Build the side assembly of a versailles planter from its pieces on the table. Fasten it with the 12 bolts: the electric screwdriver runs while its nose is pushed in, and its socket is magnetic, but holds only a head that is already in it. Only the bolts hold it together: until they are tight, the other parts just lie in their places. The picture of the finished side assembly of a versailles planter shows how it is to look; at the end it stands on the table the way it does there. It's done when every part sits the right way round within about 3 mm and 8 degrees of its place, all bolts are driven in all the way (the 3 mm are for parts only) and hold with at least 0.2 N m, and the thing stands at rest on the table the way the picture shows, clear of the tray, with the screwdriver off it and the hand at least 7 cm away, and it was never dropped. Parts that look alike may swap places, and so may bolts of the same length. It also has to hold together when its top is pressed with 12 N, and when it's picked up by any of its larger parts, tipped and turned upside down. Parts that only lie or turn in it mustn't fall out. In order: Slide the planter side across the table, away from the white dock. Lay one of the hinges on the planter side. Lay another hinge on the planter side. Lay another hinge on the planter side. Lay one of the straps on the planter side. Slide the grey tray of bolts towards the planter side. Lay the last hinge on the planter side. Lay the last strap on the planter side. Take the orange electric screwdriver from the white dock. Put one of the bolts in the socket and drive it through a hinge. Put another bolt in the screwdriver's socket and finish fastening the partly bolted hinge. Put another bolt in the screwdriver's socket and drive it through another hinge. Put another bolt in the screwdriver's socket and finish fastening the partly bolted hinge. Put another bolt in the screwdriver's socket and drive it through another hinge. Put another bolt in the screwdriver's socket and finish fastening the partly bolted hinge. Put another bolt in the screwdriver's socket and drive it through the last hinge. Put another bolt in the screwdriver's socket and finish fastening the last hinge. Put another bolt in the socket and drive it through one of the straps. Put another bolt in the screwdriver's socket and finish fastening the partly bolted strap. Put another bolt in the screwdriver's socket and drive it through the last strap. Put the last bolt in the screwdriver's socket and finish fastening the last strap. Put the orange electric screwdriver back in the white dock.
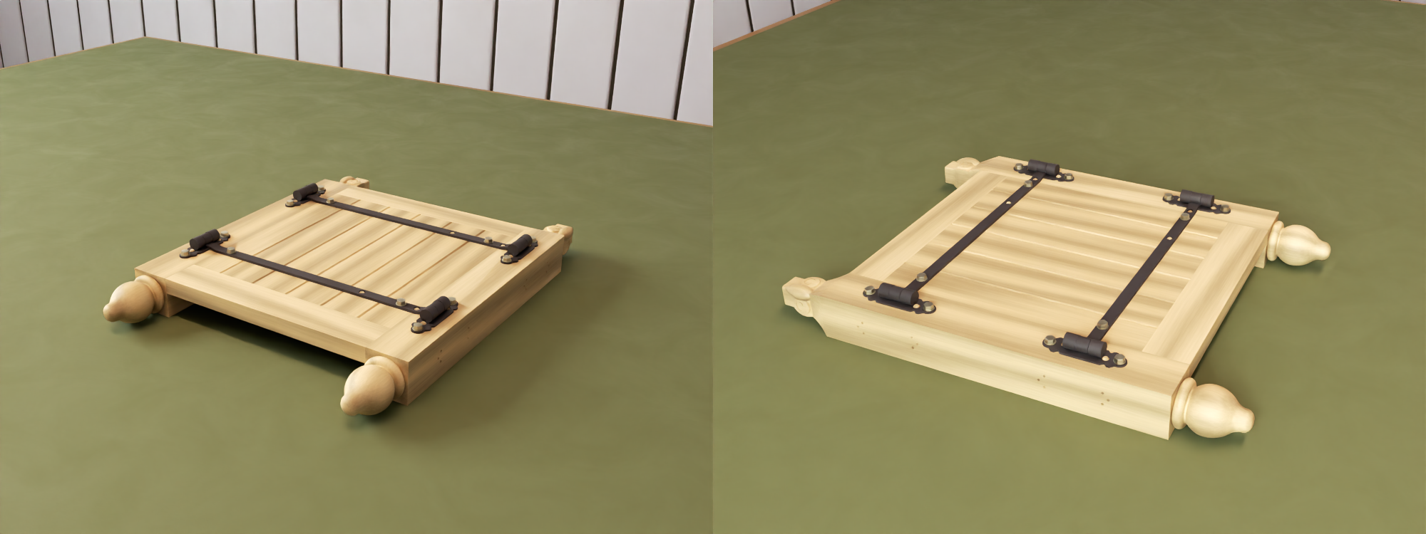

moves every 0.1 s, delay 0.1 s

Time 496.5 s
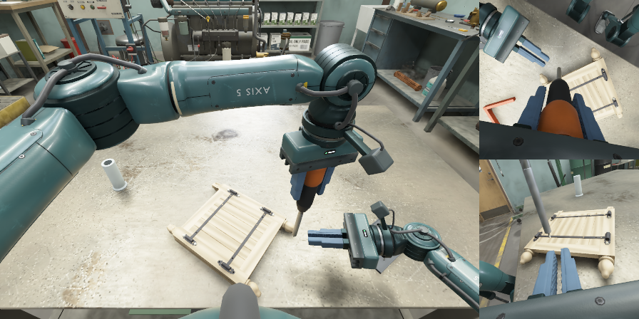C541 R539620319405525518519501598008e612592237 L530579318500600499403499475037e455530311 E500541

R529499503473511498500 L455499487
R527503507463517499500 L455501487
R526506509458521499500 L456505487
R526506510456524500500 L461511487
